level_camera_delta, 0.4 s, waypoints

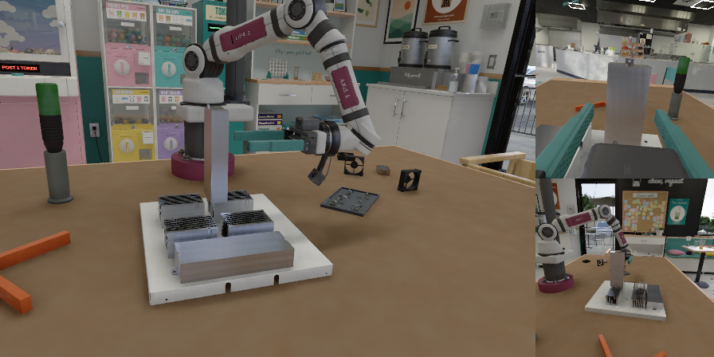R -29 136 648, -94 0 -35, -35 0 94, 76. Camera 298, 2 30 95, 100 -5 0

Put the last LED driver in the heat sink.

R460517488500500499500
